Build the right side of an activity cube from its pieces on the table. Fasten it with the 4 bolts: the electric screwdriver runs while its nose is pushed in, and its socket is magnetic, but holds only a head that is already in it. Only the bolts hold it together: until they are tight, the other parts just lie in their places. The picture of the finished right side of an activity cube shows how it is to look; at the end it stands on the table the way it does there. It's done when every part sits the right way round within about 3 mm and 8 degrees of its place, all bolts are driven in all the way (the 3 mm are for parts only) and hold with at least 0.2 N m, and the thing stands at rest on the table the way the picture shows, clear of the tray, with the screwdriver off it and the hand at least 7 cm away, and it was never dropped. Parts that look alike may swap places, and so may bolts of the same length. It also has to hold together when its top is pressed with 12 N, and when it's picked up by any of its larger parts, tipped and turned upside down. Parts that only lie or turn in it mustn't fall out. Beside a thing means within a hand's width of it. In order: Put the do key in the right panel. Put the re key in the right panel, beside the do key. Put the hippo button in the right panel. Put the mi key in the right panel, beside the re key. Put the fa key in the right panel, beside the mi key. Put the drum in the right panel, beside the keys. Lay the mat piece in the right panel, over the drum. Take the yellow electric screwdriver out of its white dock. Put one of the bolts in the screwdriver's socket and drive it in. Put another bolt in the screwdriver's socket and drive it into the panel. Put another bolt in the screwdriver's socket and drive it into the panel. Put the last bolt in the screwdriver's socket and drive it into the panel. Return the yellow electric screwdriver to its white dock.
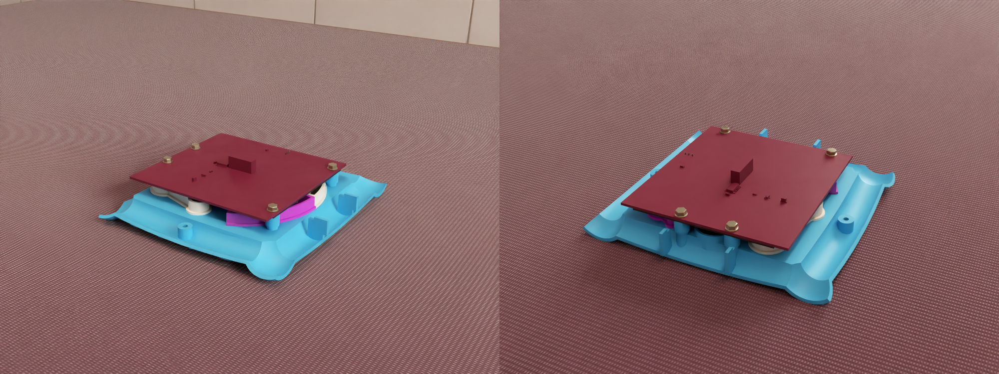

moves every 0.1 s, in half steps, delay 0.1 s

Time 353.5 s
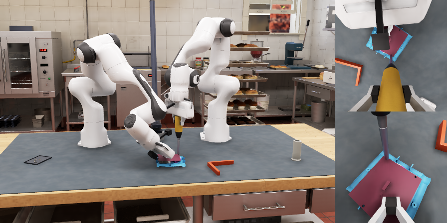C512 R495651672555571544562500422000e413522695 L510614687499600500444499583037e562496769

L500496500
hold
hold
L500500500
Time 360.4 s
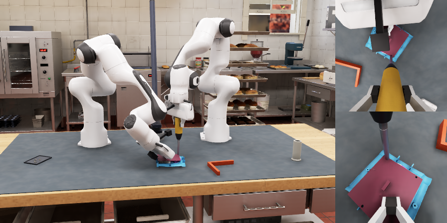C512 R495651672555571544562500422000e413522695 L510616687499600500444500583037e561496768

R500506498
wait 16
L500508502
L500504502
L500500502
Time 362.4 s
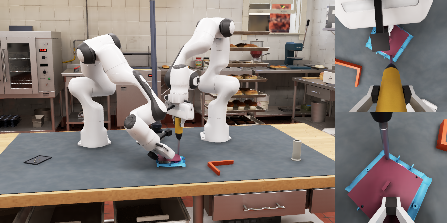C512 R495652672555571544563500422000e413523694 L510616687499600500444500583037e561496768

L502496500
L502490500
L500484500
R500504500 L500480500
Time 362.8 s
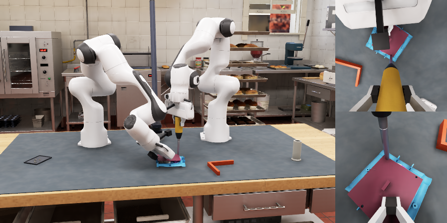C512 R495652672555571544563500422000e413523694 L510615687499600500444499583037e562496769

R500502500
R500498500 L500496500
R500494500
R497484497 L500490500
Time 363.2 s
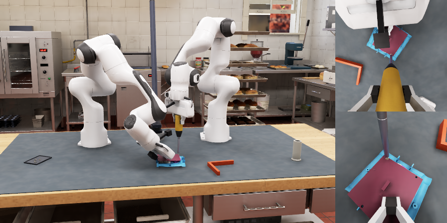C512 R495651672555571544562500422000e413522695 L510613687499600500444499583037e562496770

R489472488 L500474498
R475462479 L498452490500496500500
R453454472 L498434480500490500500
R434454470 L496426464500482500500
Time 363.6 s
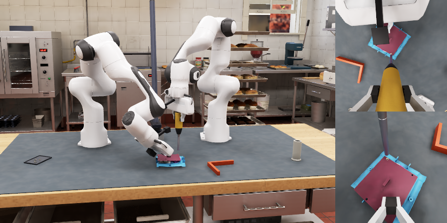C512 R492646670555571544562500422000e411519698 L509608686499600500443499582037e564495772

R417464470498498500500 L494424446500474500500
R407476472497498503500 L493430432500470500500
R400484474495498505500 L494436421500470500500
R398488476495496505514 L494444417500470500500
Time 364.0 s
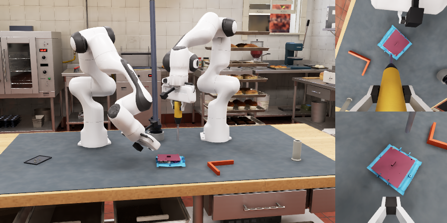C512 R476638664554573542563499422000e404511704 L508592676499600500430499571037e564495772

R395492481493496506507 L491448416500472500500
R395494489493496506500 L489454416500472500500
R396496495493496506500 L493458413498470500500
R395498497493496506500 L493464415498472500500
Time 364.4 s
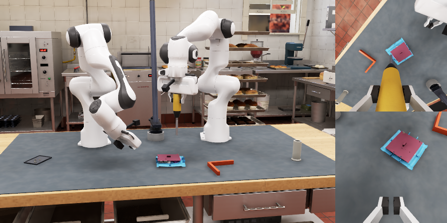C512 R454636660551577540564497423010e398506710 L506581658499600500416499554037e559498761

R393498498491494506500 L494468419498476500500
R392500496492494508500 L494478430500480500500
R393502498492494508500 L498486445
R391506500490494509500 L498492466498496500500
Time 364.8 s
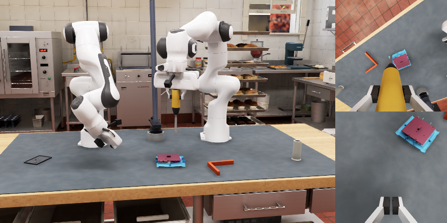C512 R431635659546581536567495426004e393503716 L505574641499600500407499537037e555503749

R392506502488494509500 L498496484
R394506504488494511505
R395506505488494511500
R395506507488494511500
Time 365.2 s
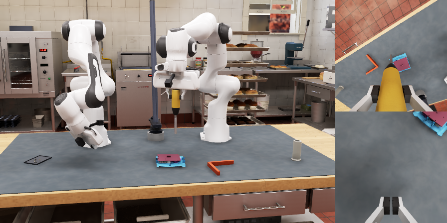C512 R408636660540586531570493429004e389501720 L505574636499600499406499535037e553504745

R394506510488492511500
R392508512487490513500
R391510515485490516500
R393512518485490516500
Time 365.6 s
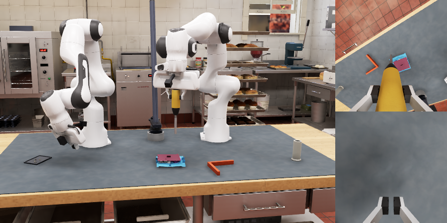C512 R385638662532592524575492434008e385500724 L505574636499600499406499535037e553504745

R394512520483490516500
R394514522483490516500
R396516521482488519500
R399520523482488520500
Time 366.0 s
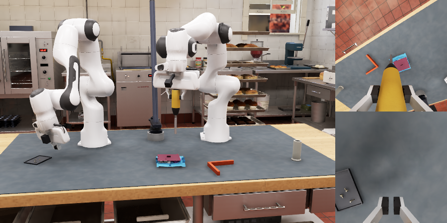C512 R363640666520597515580492441008e381500726 L505574636499600499406499535037e553504746

R399520525483488522500
R406524529484488520500
R416530529487490515500
R430536526492494510500
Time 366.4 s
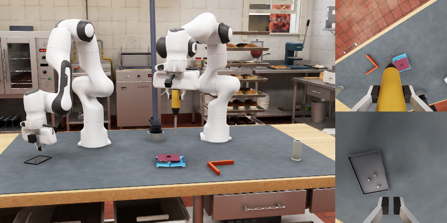C512 R342644672506600504586497450008e376501725 L505574636499600499406499535037e553504746

R453536519495498507500
R476528512
R493514506
hold
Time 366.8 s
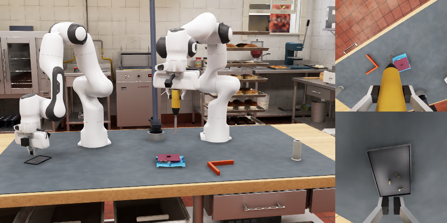C512 R331651676501600500588499452008e369505720 L505574636499600499406499535037e553504746

R500500500
hold
hold
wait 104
R500502500500500500503
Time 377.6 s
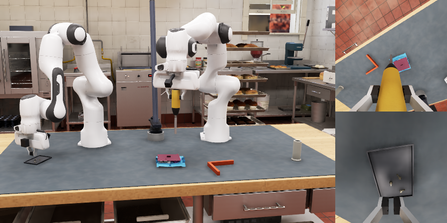C512 R331652676500600500588500452008e368505719 L505574636499600499406499535037e553504745

R500508502500498500500
R501512504
R501512504
R503510503500498500500e485506499
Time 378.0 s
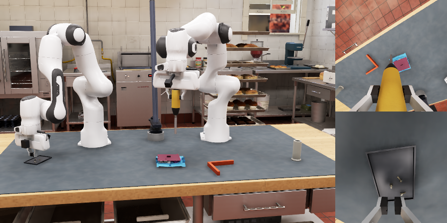C512 R331653677500600500588500453011e367506718 L505574636499600499406499535037e553504745

R503512503
R501512504
R502512502
R500510500
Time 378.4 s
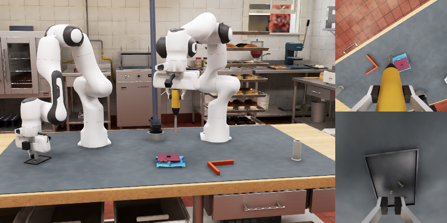C512 R332656678500600500589500454011e365507717 L505574636499600499406499535037e553504745

R500512500
R500512500
R502510502e485506499
R500506500
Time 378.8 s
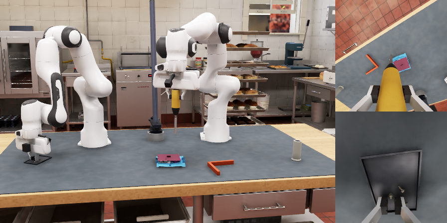C512 R332658678500600500589500454011e363509715 L505574636499600499406499535037e553504745

hold
R500502500
hold
R500502502
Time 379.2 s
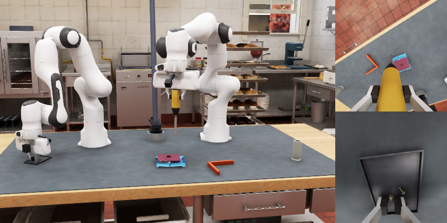C512 R332659678500600500589500454011e362510716 L505574636499600499406499535037e553504745

R500502500
R500504500
hold
R500504500
R500500500
hold
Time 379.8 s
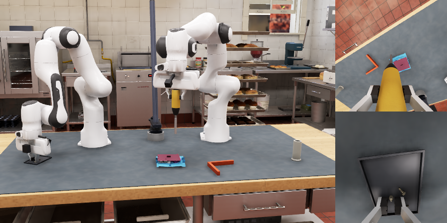C512 R332659678500600500589500454011e361510715 L505574636499600499406499535037e553504745

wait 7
R500500500500500500497
hold
R500500500500500500497
hold
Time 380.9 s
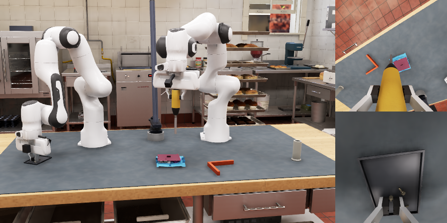C512 R332659678500600500589500454007e361510715 L505574636499600499406499535037e553504745

hold
R498500500
R496498501
R496498499
R498500498
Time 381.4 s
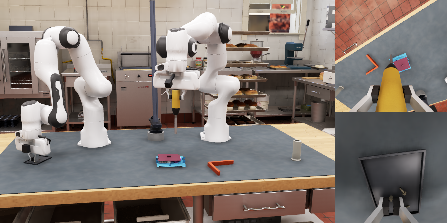C512 R332659678500600500589500454006e361510716 L505574636499600499406499535037e553504745

hold
hold
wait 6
R500500500500498500504
hold
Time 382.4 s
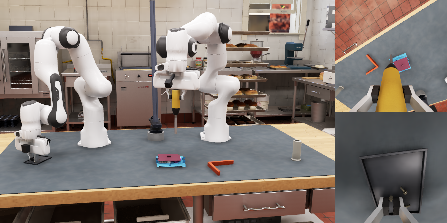C512 R331659678500600500589500454006e361510716 L505574636499600499406499535037e553504745

hold
hold
hold
R499500496
R496498493
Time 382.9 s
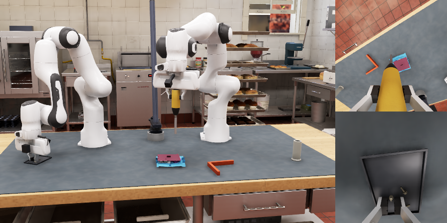C512 R331659678500600500589500454010e361510716 L505574636499600499406499535037e553504745

R497500495
hold
R500502500
R500502498
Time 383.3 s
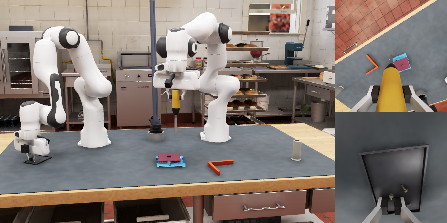C512 R331659677500600500589500454010e361510715 L505574636499600499406499535037e553504745

hold
R500504498
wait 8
R500504498500502500490
hold
hold
R500502498500500500506
